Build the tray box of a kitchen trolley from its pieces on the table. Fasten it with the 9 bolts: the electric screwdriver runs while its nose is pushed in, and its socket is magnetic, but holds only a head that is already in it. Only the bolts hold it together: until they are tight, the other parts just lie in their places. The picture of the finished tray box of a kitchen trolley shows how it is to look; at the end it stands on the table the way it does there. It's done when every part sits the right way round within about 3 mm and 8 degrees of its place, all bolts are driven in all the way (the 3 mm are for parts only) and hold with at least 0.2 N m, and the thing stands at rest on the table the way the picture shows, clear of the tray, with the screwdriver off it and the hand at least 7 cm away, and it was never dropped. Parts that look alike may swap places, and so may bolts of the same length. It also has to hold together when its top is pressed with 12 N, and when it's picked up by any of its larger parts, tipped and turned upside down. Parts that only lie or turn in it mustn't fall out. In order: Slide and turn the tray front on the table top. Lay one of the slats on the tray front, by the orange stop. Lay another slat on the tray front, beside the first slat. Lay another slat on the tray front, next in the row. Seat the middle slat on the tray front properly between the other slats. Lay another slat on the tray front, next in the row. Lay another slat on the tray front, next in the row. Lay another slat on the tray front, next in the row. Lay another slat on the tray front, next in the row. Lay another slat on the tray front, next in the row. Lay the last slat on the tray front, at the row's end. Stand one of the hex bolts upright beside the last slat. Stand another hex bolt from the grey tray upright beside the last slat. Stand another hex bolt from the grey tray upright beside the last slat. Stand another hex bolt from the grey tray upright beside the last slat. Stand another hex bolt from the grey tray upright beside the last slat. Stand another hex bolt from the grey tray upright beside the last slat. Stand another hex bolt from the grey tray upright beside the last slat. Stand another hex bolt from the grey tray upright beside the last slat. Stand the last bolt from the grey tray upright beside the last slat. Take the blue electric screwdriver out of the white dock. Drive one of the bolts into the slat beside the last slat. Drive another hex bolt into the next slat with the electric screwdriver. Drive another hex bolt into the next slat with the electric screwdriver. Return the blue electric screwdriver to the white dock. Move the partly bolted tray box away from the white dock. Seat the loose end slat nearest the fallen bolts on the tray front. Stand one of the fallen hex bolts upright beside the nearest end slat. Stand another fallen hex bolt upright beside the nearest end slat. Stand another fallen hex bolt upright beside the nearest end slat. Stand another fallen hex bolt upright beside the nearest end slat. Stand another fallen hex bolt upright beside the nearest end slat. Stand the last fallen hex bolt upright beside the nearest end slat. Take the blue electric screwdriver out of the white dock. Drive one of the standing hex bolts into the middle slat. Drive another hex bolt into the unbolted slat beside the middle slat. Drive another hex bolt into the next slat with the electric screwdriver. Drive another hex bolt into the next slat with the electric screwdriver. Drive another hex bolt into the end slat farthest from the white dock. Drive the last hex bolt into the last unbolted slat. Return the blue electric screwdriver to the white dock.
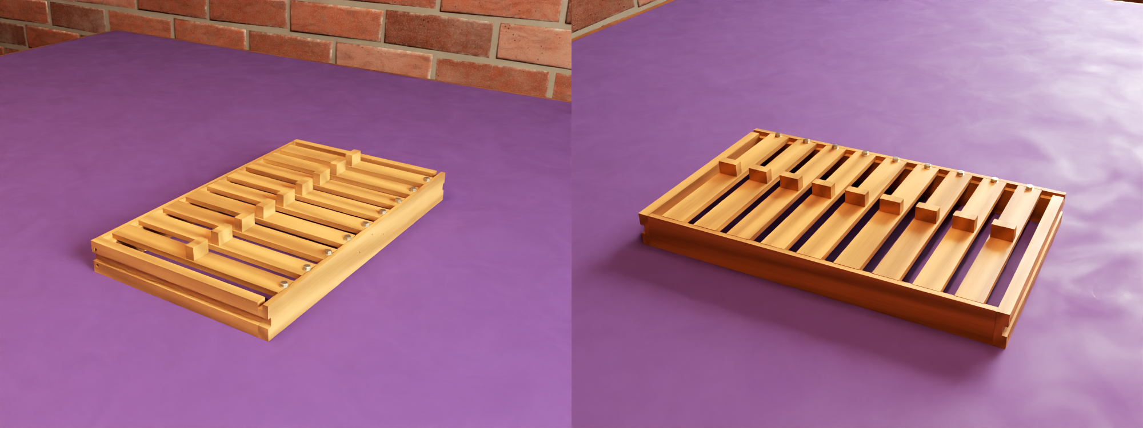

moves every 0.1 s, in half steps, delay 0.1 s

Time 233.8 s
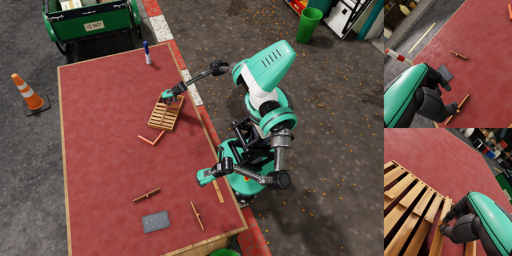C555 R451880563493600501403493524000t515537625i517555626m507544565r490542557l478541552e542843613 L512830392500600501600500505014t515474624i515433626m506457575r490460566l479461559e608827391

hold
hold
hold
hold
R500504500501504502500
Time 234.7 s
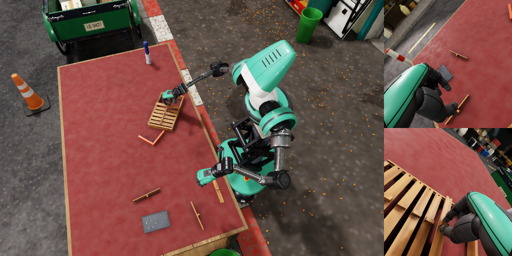C555 R451882563490599502405490530000t515537625i517555626m507544565r490542557l478541552e542844612 L512830392500600501600500505014t515474624i515433626m506457575r490460566l479461559e608827391

R501508502
R501508502
R500506500
R503504498
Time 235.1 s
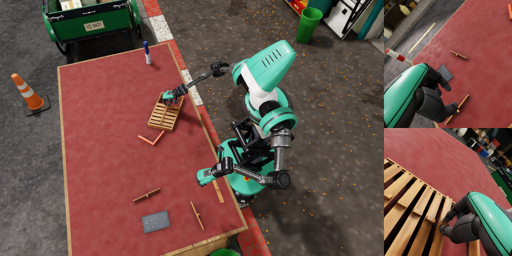C555 R450883563490599502405490530000t515537625i517555626m507544565r490542557l478541552e543845613 L512830392500600501600500505014t515474624i515433626m506457575r490460566l479461559e608827391

hold
R506500499
R506500499
hold
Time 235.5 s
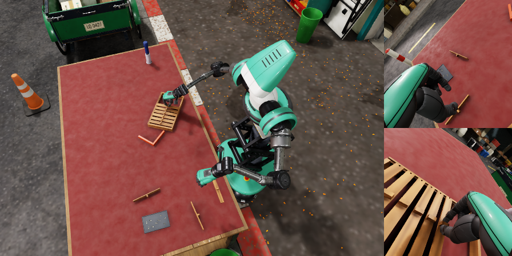C555 R451883563490599502405490529000t515539624i517554625m507544565r490542557l478541552e543845613 L512830392500600501600500505014t515474624i515433626m507457575r490460566l479461559e608827391

R500502500500500496500
R500504500499500494500
R500504500499500494500
R500502500
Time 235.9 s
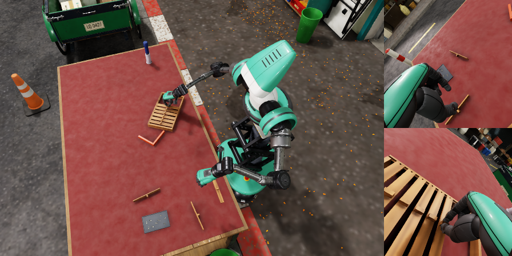C555 R452884563493600502405492529000t516541624i517553625m507544565r490542557l479541552e543845612 L512830392500600501600500505014t515474624i515433626m507457575r490460566l479461559e608827391

R500502500
R498502501
R498500501
R498500501
hold
Rt500505498
hold
hold
hold
hold
Rt501506498
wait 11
R499500498500502500500
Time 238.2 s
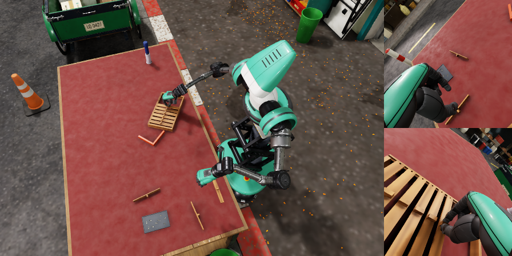C555 R451884563494600502405493530000t516540624i517552625m507544565r490542557l479541552e542845612 L512830392500600501600500505014t515474624i515433626m506457575r490460566l479461559e608827391

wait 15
R500498500
hold
R501500502
hold
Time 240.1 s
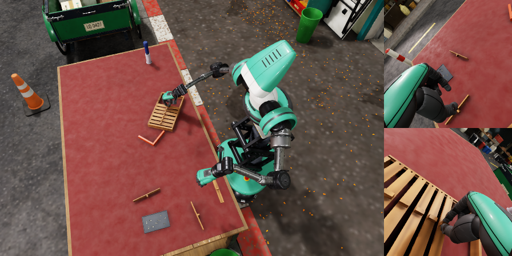C555 R451884563494600502405493530000t516540624i517552625m507544565r490542557l479541552e542845611 L512830392500600501600500505014t515474624i515433626m506457575r490460566l479461559e608827391

hold
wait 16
R499500498
hold
Ri500496499
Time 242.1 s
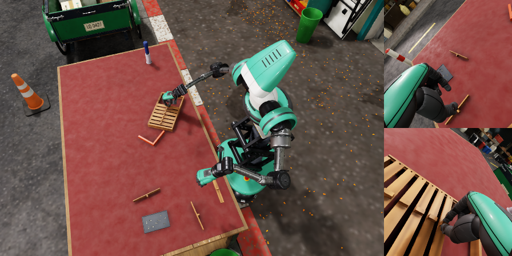C555 R451884563494600502405493530000t516540624i517552625m507544565r490542557l479541552e542845611 L512830392500600501600500505014t515474624i515433626m506457575r490460566l479461559e608827391

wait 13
R502498499
R503498501
Ri501495498
hold
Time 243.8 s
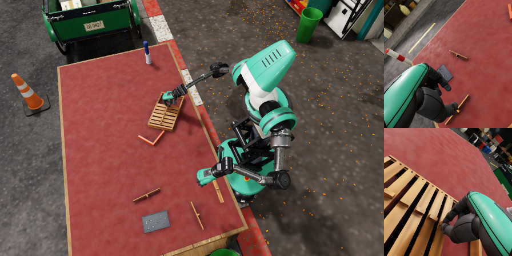C555 R451884563494600502405493530000t515540623i516553625m507544565r490542557l479541552e542845612 L512830392500600501600500505014t515474624i515433626m506457575r490460566l479461559e608827391

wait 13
Rt500503499i500497499
Rt500499500i500499500
Ri500501500
Rt500498500i500502500
Rt500498500i500502500
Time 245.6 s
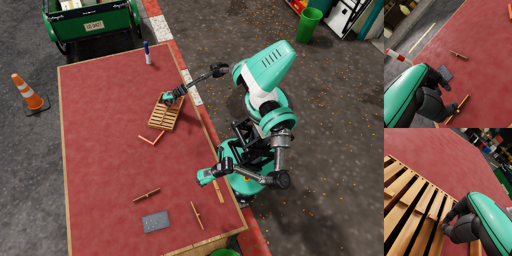C555 R451884563494600502405493530000t515539624i516554625m507544565r490542557l479541552e542845612 L512830392500600501600500505014t515474624i515433626m506457575r490460566l479461559e608827391

Rt500497500i500503500
Rt500495501i499506500m500499503r500499503l500499503
Rm500499505r500499505l500499504
Rt500496500i499504500m500500504r500499506l500499505
Rt500498500m500500502r500499505l500499504
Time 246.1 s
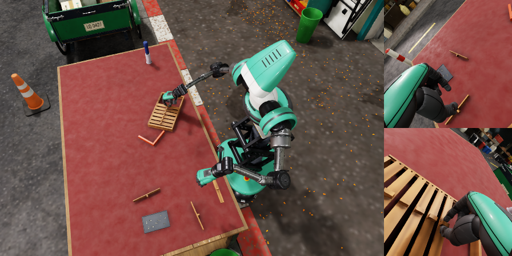C555 R452884563494600502405493530002t515534624i516560625m507543568r490541560l479540555e542845612 L512830392500600501600500505014t515474624i515433626m506457575r490460566l479461559e608827391

Rt500498500m500500502l500499503
Rm500500502r500500502
Rm500500502
Rm500500502
Rm500500502
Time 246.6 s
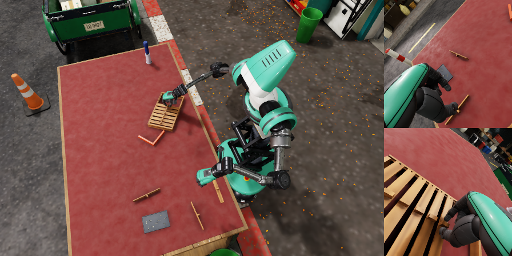C555 R452884563494600502405493530005t515532624i515561625m507543572r490540566l479539559e542845612 L512830392500600501600500505014t515474624i515433626m506457575r490460566l479461559e608827391

Rm500500502
R501496502
R501490502t500497500i500503500
R500480500t500494500i500506500
R500468500
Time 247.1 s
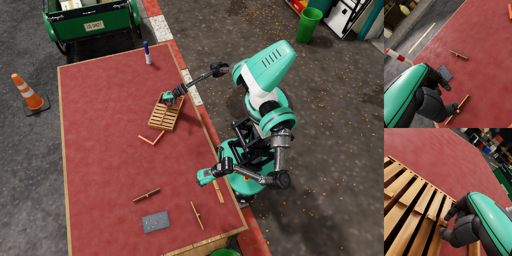C555 R452883563494600502405493530008t515530624i515563625m507543574r490540566l479539559e542845612 L512830392500600501600500505014t515474624i515433626m506457575r490460566l479461559e608827391

R500448500
R499432498
R499438498e485480502
R502454499
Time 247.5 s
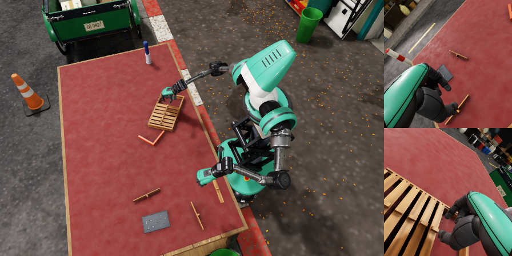C555 R451870563493600502405493530014t515526624i515567625m507543574r490540566l479539559e539841612 L512830392500600501600500505014t515474624i515433626m506457575r490460566l479461559e608827391

R500474500
R500490500
hold
hold
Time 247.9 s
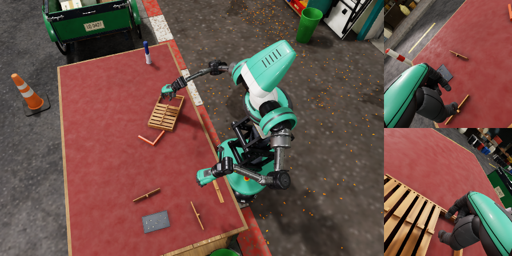C555 R452866563494600502405493530014t515526624i515567625m507543574r490540566l479539559e539840612 L512830392500600501600500505014t515474624i515433626m506457575r490460566l479461559e608827391

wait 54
B501500506
B502499516
B504499527
B505499538
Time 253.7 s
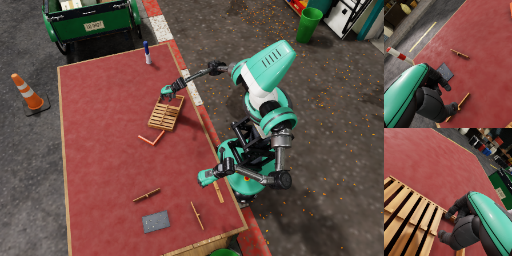C555 R450866559493600501404493528014t515526624i515567625m507543574r490540566l479539559e536840611 L515830390500600501600500507014t515474624i515433626m506457575r490460566l479461559e610827391

B507498548
B508498556
B509498564
R500500500 B510498571
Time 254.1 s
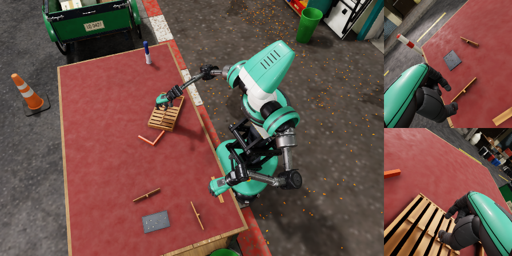C555 R443866536493600501401493515014t515526624i515567625m507543574r490540566l479539559e521840599 L530830377500600501598500521014t515474624i515433626m506457575r490460566l479461559e625827391

B511497575
B511497577
B511497579
B511498578
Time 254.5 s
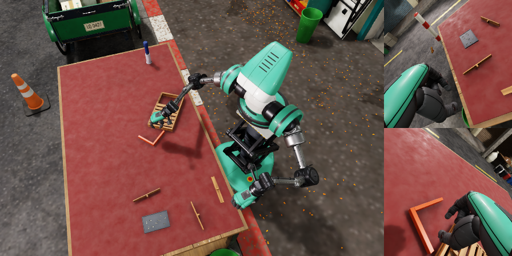C555 R438867497493600499400493493014t515526624i515567625m507543574r490540566l479539559e501840576 L559830362499600501591500542014t515474624i515433626m506457575r490460566l479461559e648827396

B511498576
B510498572
B510497566
B509498558
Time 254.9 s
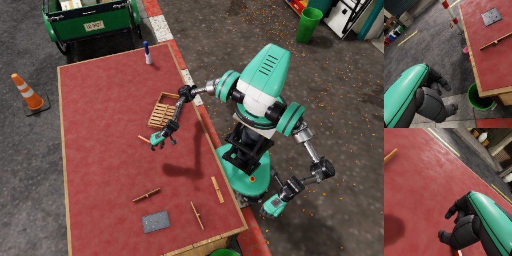C555 R443867457494600498405493470014t515526624i515567625m507543574r490540566l479539559e486840548 L591830352499600500579500561014t515474624i515433626m506457575r490460566l479461559e670827406

B507498549
B505499540
B504499530
B503499518
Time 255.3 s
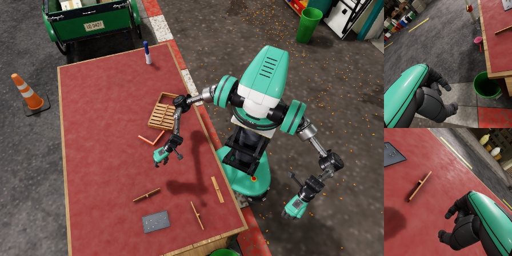C555 R451867431494600497410493456014t515526624i515567625m507543574r490540566l479539559e480840527 L613830351499600500569500573014t515474624i515433626m506457575r490460566l479461559e683827416

hold
hold
hold
hold
